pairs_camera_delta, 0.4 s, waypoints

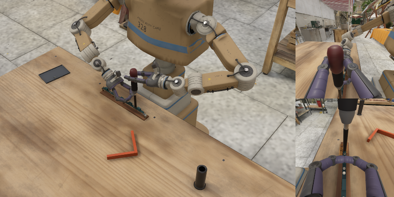R -87 9 1666, 65 75 -9, -67 51 -55, 0, tips 0 -6 130, 0 4 130. L -62 -114 1552, -82 -28 50, 55 -59 59, 15, tips 0 -7 151, 0 -39 157. Base. Camera 1178, -1 -74 -67

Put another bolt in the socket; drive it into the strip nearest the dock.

R: position x=+0 y=+0 z=+0 thumb thumb_x=+0 thumb_y=+3 thumb_z=-1 index index_x=+0 index_y=-4 index_z=-2 | L: position x=+1 y=+2 z=+2 rotation rx=-0.1 ry=+0.0 rz=+0.0 grip=-15 thumb thumb_x=+3 thumb_y=-51 thumb_z=-42 index index_x=-3 index_y=+65 index_z=-18 | base forward=+0 left=+0 turn_left=+0.0
